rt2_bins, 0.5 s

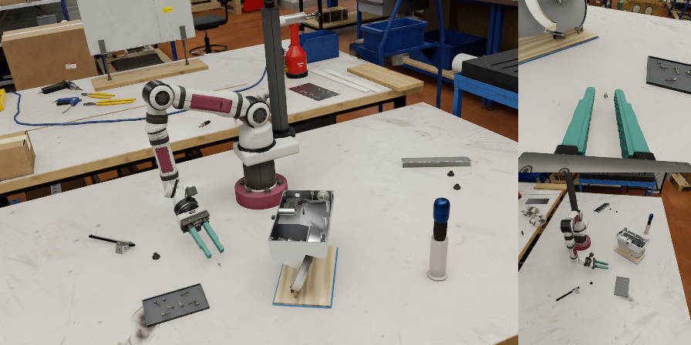R 258 -239 32, 90 17 -41, 19 -98 0, 26. Camera 1382 -471 818, -85 29 -45, 37 92 -10

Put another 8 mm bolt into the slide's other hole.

0 136 127 124 128 128 128 204
